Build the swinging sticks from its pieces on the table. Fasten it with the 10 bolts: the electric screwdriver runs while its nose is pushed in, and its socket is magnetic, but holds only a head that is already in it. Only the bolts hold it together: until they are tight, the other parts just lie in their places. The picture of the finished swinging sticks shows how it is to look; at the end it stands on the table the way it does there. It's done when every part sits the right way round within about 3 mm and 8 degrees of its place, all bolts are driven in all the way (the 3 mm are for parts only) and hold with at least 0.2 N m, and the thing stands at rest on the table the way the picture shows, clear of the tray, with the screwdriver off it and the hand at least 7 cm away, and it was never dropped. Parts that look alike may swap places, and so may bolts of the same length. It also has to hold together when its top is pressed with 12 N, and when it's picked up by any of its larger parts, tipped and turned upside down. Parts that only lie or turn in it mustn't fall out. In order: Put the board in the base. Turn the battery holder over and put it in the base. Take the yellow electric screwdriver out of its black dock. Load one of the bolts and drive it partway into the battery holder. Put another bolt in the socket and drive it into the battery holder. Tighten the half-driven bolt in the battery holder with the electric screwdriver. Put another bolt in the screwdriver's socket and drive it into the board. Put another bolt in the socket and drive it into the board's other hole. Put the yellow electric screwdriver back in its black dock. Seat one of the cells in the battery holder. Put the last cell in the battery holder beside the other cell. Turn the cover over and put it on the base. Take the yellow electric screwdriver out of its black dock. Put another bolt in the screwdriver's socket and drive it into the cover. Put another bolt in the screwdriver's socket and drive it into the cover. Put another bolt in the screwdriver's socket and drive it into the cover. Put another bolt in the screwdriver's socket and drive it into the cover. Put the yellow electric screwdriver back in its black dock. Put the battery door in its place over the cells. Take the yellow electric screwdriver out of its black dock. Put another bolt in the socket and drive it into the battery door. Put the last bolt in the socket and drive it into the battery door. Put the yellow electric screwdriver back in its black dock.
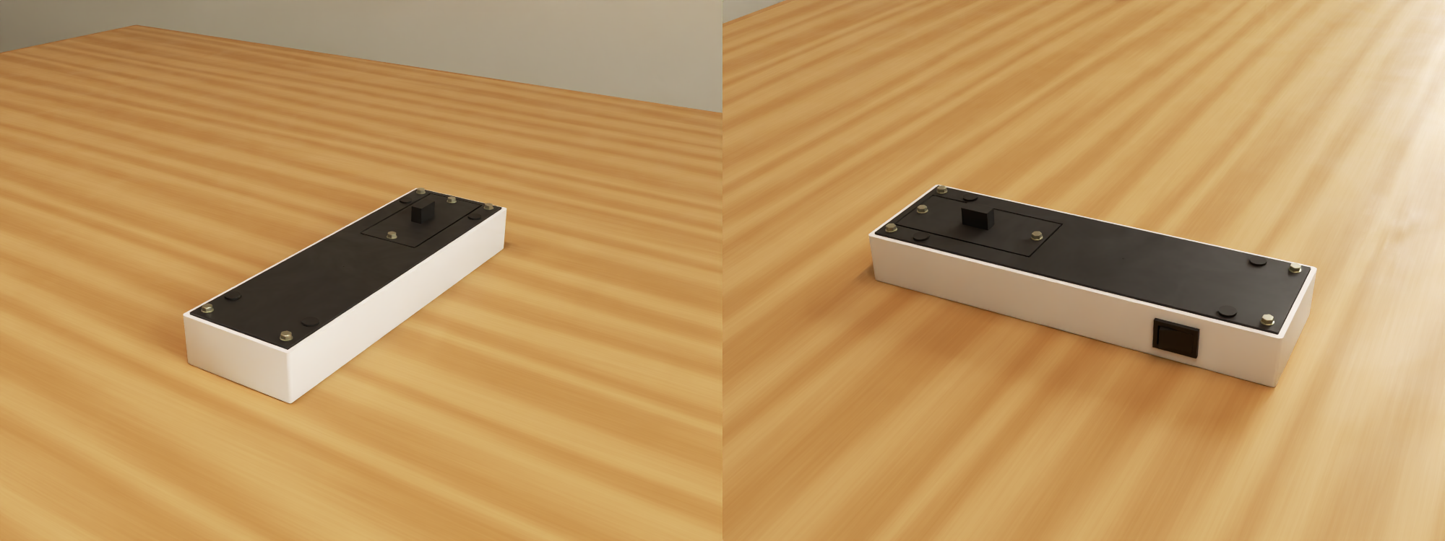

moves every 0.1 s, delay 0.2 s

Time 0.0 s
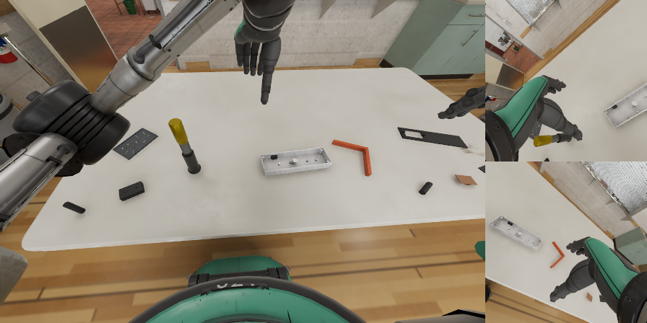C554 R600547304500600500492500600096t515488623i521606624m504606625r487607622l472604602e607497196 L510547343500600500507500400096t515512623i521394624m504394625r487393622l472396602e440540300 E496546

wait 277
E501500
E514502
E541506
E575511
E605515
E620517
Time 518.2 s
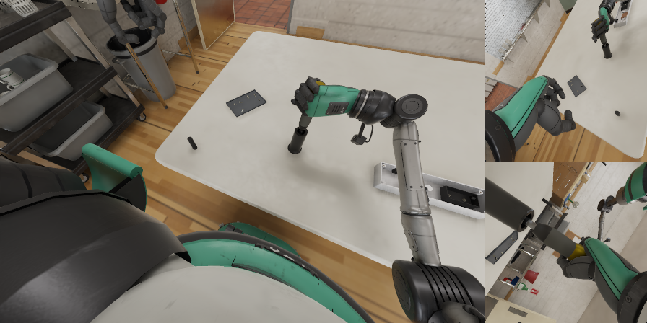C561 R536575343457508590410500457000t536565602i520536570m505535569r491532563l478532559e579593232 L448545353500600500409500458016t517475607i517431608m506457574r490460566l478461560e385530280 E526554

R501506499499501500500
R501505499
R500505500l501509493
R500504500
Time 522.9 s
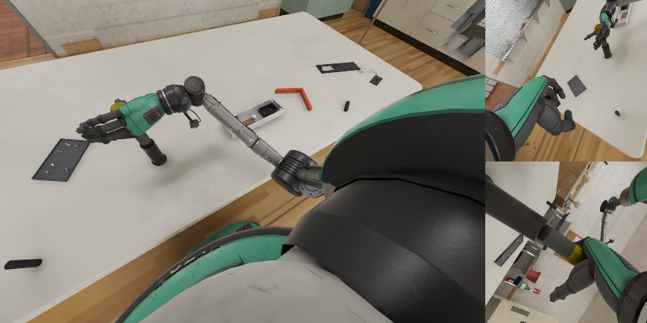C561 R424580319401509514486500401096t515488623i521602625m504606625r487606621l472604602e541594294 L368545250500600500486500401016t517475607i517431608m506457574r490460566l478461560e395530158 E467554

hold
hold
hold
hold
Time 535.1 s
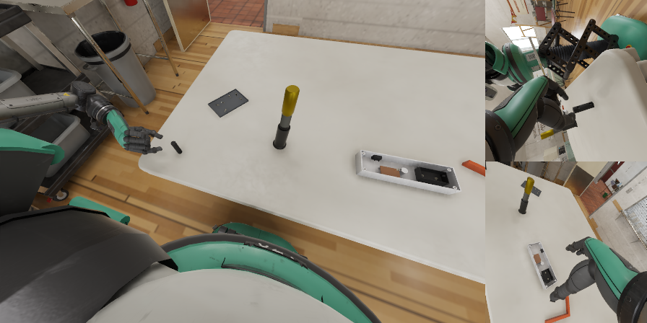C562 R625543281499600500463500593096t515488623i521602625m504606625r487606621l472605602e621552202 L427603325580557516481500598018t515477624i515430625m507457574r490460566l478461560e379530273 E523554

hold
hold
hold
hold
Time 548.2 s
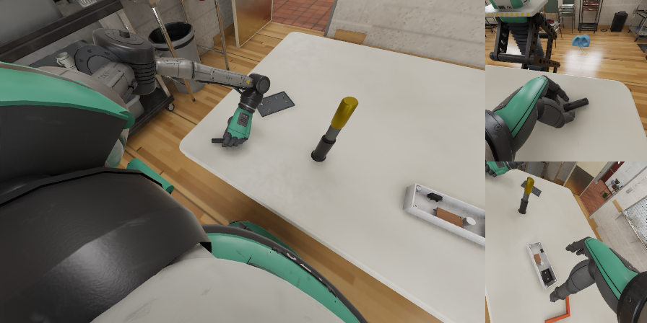C561 R632545244499600500491500600096t515488623i521602625m504606625r487606621l472604602e605554169 L472621341446584505509500600013t515473624i515433626m506457574r490459566l479461559e437543333 E535554

L493499501498500480500
L493499500498500480500
L494499500498500480500
L494499500498500480500
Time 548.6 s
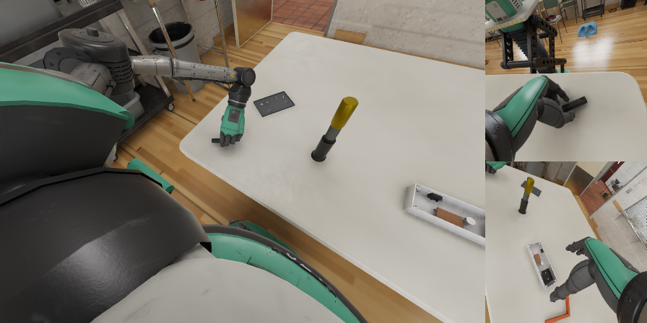C561 R632545244499600500491500600096t515488623i521602625m504606625r487606621l472604602e605554169 L471620341466594503509500600013t515473624i515433626m506457574r490459566l479461559e426540330 E535554

L493499501498500480500
L493500501498500480500
L493500501498500480500
L493500500498500480500
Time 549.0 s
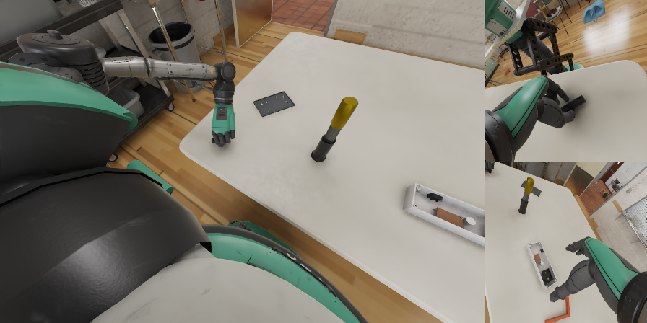C561 R632545244499600500491500600096t515488623i521602625m504606625r487606621l472604602e605554170 L469620341497600500509500600013t515473624i515433626m506457574r490459566l479461559e414538325 E535554

L494501500498500481500
L495501501499500483500
L496501501499500488500
L497500500499500492500
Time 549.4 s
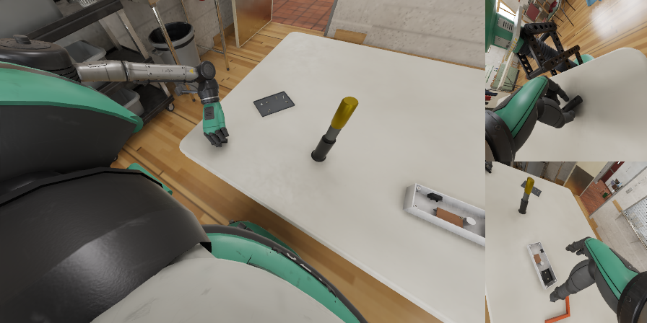C561 R632545244499600500491500600096t515488623i521602625m504606625r487606621l472605602e605554170 L468620341525597497509500600013t515473624i515433626m506457574r490459566l479461559e406537319 E535554

L499500500499500496500
hold
hold
hold
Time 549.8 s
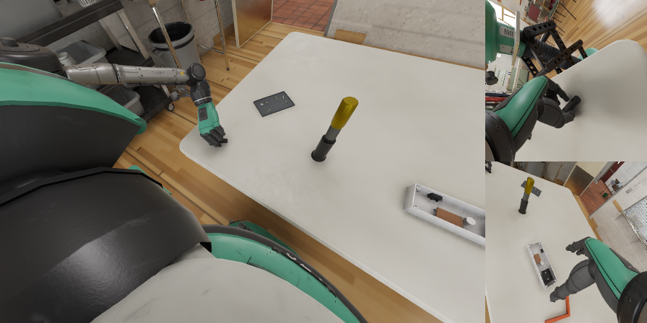C561 R632545244499600500491500600096t515488623i521602625m504606625r487606621l472604602e606554169 L467620341537593496509500600013t515473624i515433626m506457574r490459566l479461559e403536317 E535554

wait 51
L500500502
L500500505
L500500509500499500500
L501501511t500501500
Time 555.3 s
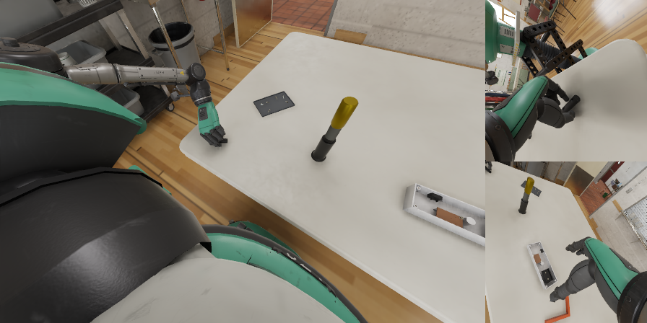C561 R632545244499600500491500600096t515488623i521602625m504606625r487606621l472604602e605554170 L467620342537593496509500600013t515473624i515433626m506457574r490459566l479461559e404537317 E535554

L501501510
L501501506
L502501503
L505501500
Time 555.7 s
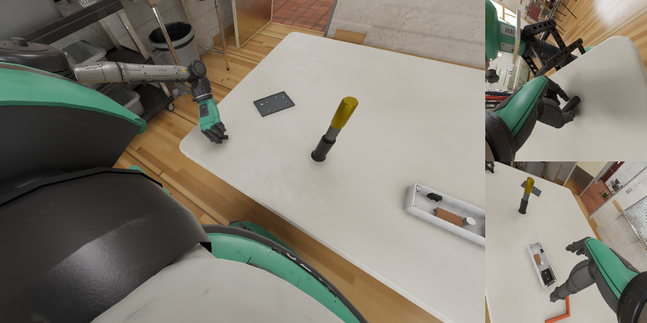C561 R632545244499600500491500600096t515488623i521602625m504606625r487606621l472604602e605554170 L468621345537593496509501600012t515472624i515433626m506457574r490459566l479461559e406537319 E535554

L508501499t500502501
L510501499
L508501499
L505501499
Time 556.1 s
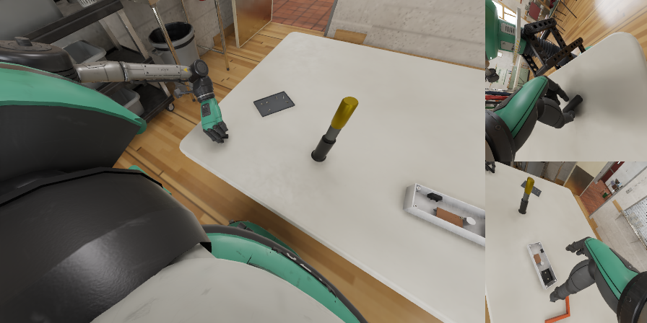C561 R632545244499600500491500600096t515488623i521602625m504606625r487606621l472605602e606554170 L469621346537593496509501600013t515473624i515433626m506457574r490459566l479461559e406538319 E535554

hold
L501501500
hold
hold
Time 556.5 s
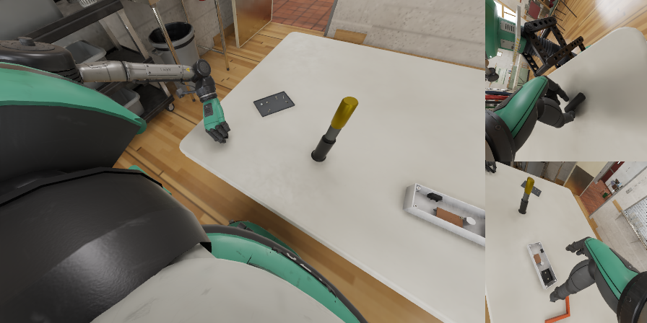C561 R632545244499600500491500600096t515488623i521602625m504606625r487606621l472604602e606554170 L471620346537593497508500600013t515473625i515433626m506457574r490459566l479461559e407538320 E535554

Lt500499500i500502500
hold
Lt500497500i500502500
Lt500496499i500503499
Lt501490498i501509498m500500498r500500499l500499499
Lt502485496i502514496m500500497r500500497l501500497
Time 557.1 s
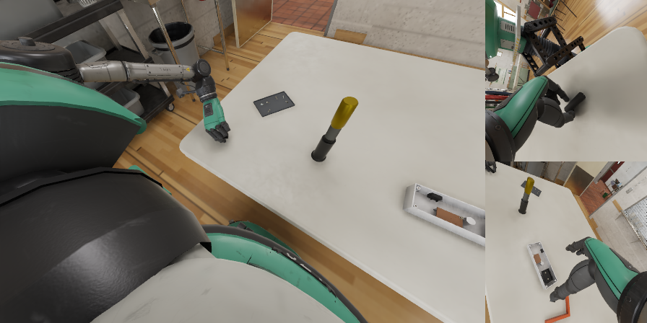C561 R632545244499600500491500600096t515488623i521602625m504606625r487606621l472604602e606554170 L471620346537593497508500600012t515473625i515435626m506457574r490459566l479461559e407538320 E535554

Lt502486496i502512496m500500497l501499497
Li501511496m500500497r500500497
Lm500500497r500500497l500500498
Lm500500497l500500498
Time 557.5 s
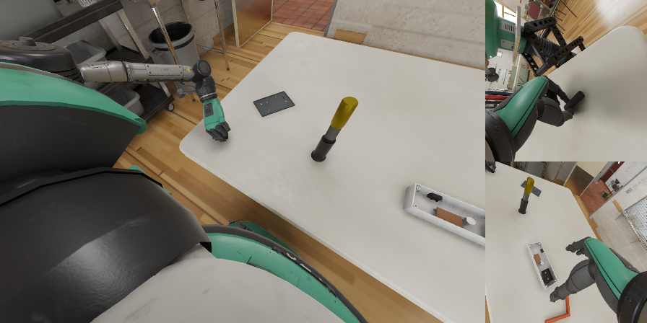C561 R632545244499600500491500600096t515488623i521602625m504606625r487606621l472604602e605554170 L472621346537593497509500600004t515467624i516440624m506456571r490459563l479461557e407538320 E535554

Lm500500497r500500497l500500498
Lm500500497l500499498
Lm500500497r500499497l500499498
Lm500500497l500499498
Lr500499498l500499498
Lm500499498
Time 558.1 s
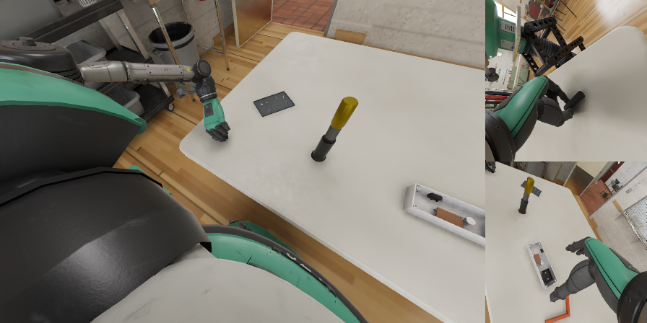C561 R632545244499600500491500600096t515488623i521602625m504606625r487606621l472604602e605554170 L471621346537593496509500600004t515467624i516440624m506456565r490459558l479459553e407538320 E535554

Lr499499499l500499499
hold
Lr500499499
Lr500499499
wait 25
Li502510497
Lt502488496
hold
hold
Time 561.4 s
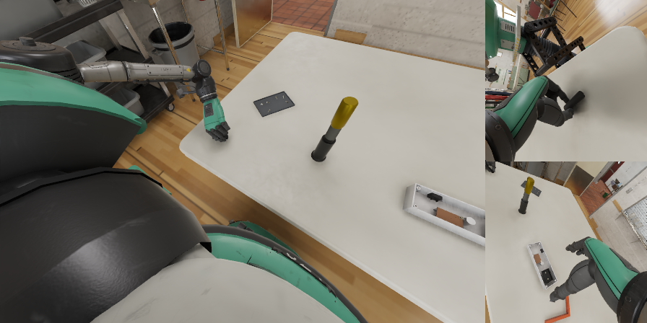C561 R632545244499600500491500600096t515488623i521602625m504606625r487606621l472604602e605554170 L471621346537593496509500600004t515467624i516440624m506455563r490457556l478458551e407538320 E535554

Li501511496
hold
hold
hold
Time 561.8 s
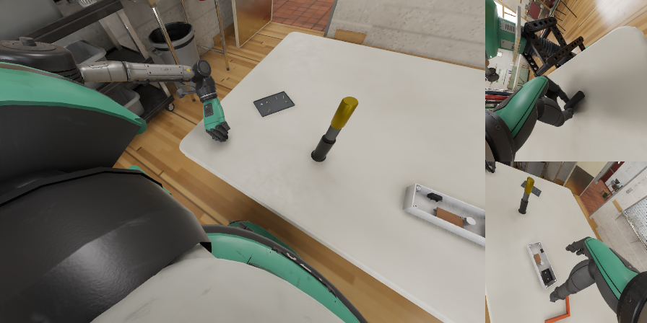C561 R632545244499600500491500600096t515488623i521602625m504606625r487606621l472604602e605554169 L471621346537593496509501600004t515467624i516440624m506455563r490457556l478458551e407538320 E535554

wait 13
L500498500
L500494500
L500486500
L501479500500500499500t501488497
L507474500499501498500
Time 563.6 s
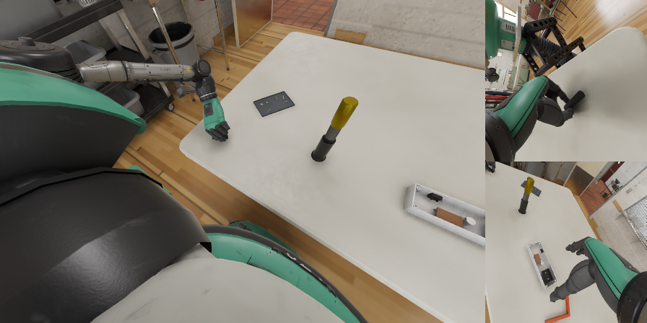C561 R632545244499600500491500600096t515488623i521602625m504606625r487606621l472605602e605554169 L471620346537593496509500600004t515467624i516440624m506455563r490457556l478458551e407538320 E535554

L515471499499502497500
L526471499498503496500t501488496
L533474498497504494500
L539475498496505493500e520499515
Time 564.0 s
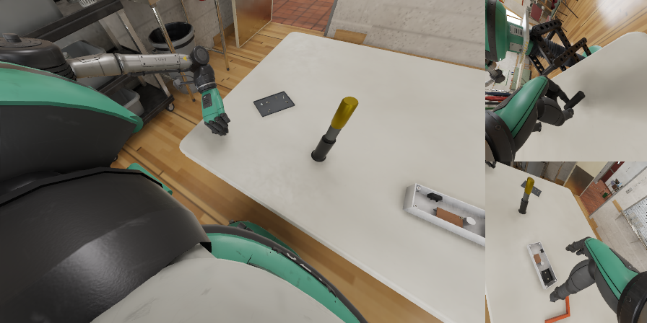C561 R632545244499600500491500600096t515488623i521602625m504606625r487606621l472604602e606554170 L474610346539592495510501600004t515467624i516440624m506455563r490457556l478458551e406536319 E535554

L542475496496506492500
L543474496496506492500
L542474495496506493500
L541472495497506493500
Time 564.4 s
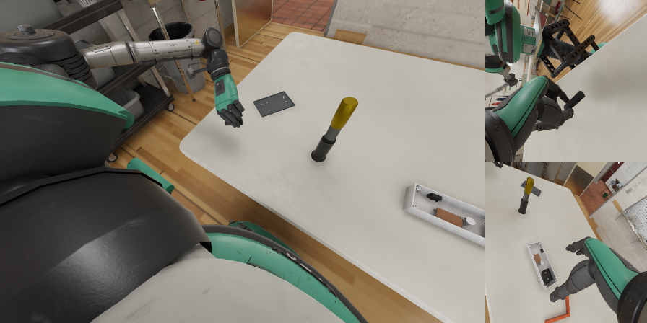C561 R632545244499600500491500600096t515488623i521602625m504606625r487606621l472604602e605554169 L487601345545588489515504599004t515467624i516440624m506455563r490457556l478458551e413536324 E535554

L540470494498507493500
L538469493498507494500
L538468492498506495500
L537467491498506495500e527492510
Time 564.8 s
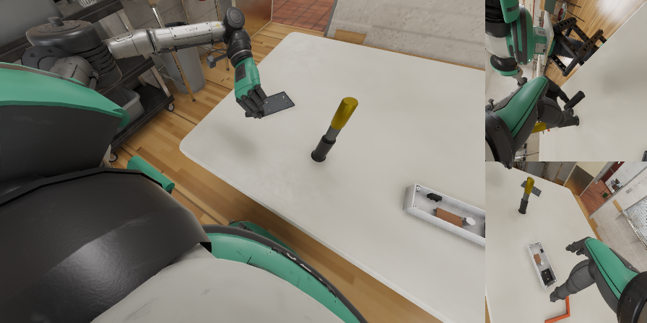C561 R632545244499600500491500600096t515488623i521602625m504606625r487606621l472604602e605554169 L504590342553583481525507597004t515466624i516440624m506455563r490457556l478458551e423536330 E535554

L535466491499506495500
L534466490499506496500
L533467489500506497500
L533467487500506497500
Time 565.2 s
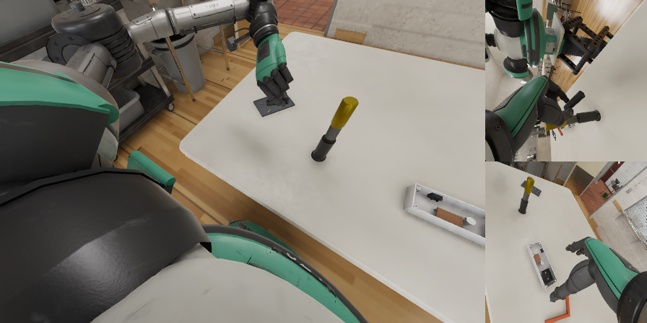C561 R632545244499600500491500600096t515488623i521602625m504606625r487606621l472604602e606554169 L520577339556578474534507594004t515466624i516440624m506455563r490457556l478458551e434533334 E535554

L532467486501505496500
L532468485501505496500
L532471483502506497500
L531477483502506498500
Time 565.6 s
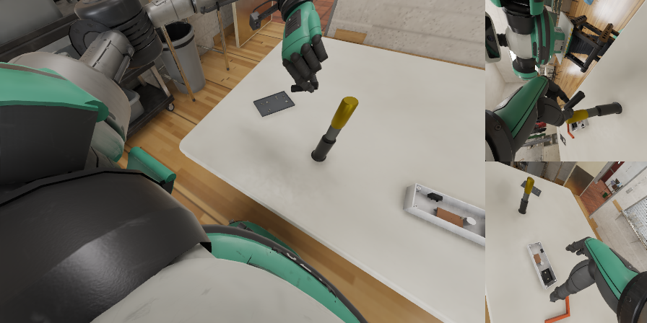C561 R632545244499600500491500600096t515488623i521602625m504606625r487606621l472604602e606554169 L533563334557576469542506590004t515466624i516440624m506455563r490457556l478458551e446530336 E535554

L528485484502505498500
L522493487502503498500
L515498490502502498500
L508500494
